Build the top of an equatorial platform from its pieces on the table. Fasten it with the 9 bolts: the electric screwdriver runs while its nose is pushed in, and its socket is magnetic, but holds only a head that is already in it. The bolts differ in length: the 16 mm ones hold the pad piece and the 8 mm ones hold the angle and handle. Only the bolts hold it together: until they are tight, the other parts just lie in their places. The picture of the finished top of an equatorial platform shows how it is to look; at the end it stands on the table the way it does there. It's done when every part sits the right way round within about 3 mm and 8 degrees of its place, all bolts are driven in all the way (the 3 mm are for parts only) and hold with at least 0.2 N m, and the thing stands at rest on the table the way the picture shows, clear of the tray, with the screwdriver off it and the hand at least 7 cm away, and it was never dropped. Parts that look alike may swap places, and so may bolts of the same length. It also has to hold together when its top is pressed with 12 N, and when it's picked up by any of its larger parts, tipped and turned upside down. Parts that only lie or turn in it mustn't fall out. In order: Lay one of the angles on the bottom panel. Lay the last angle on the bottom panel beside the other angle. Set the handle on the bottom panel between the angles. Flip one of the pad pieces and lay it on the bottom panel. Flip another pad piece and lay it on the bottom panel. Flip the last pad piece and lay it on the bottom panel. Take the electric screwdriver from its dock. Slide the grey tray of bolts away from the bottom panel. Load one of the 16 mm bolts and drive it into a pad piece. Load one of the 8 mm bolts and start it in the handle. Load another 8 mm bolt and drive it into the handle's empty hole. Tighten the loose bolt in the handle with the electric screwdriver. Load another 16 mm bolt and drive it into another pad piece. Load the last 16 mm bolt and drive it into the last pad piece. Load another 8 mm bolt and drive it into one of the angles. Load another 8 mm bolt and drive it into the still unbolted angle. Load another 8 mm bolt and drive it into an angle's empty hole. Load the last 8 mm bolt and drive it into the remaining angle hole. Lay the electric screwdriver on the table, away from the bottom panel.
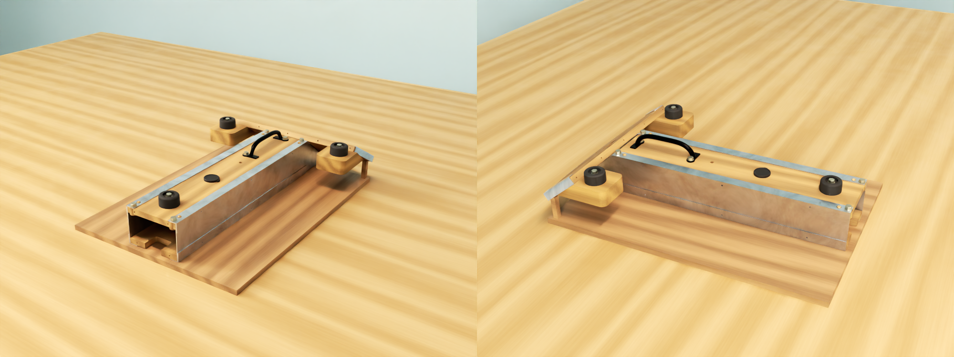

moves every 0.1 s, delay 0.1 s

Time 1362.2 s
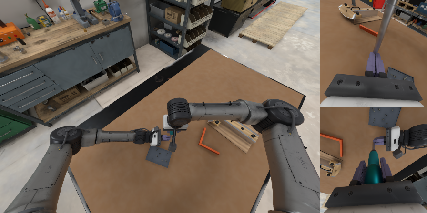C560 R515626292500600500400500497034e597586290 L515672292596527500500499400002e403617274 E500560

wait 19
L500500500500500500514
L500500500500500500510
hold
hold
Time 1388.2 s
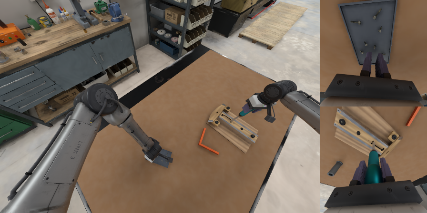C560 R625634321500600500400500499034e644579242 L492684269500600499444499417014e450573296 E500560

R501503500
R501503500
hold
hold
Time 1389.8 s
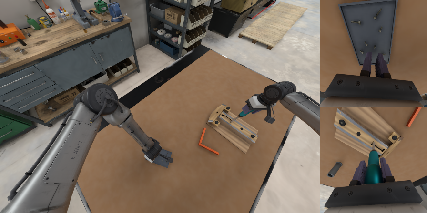C560 R625634321499600500400499499034e644579241 L492684269500600499444499417014e450573296 E500560

hold
hold
R500503500
hold
R500504501
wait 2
R500503500
hold
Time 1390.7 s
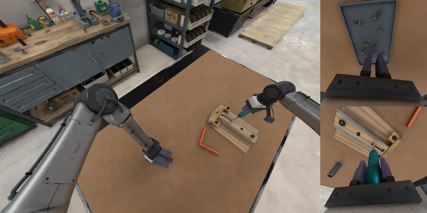C560 R625635321499600499400499499034e644579242 L492684269500600499444499417014e450573296 E500560

hold
hold
hold
hold
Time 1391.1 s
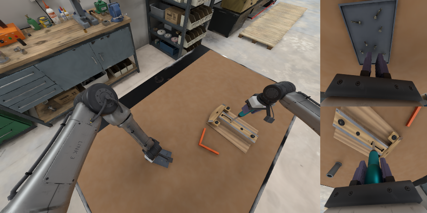C560 R625635322499600500400499498034e644579241 L492684270500600499444499417014e450573296 E500560

hold
hold
hold
hold
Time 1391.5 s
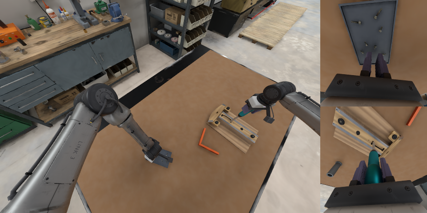C560 R625635322499600501400499499034e644579241 L492684270500600499444499417014e450573296 E500560

hold
hold
hold
hold
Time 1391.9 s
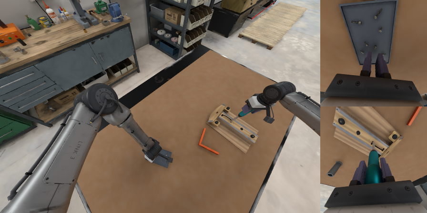C560 R625635322499600501400499499034e644579241 L492684270500600499444499417014e450573296 E500560

hold
hold
hold
R500504497
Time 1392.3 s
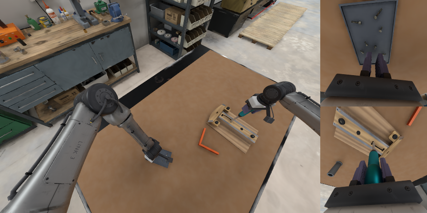C560 R626635322500600501400500499034e644579241 L492684270500600499444499417014e450573296 E500560

hold
R500503496
R500503496
hold
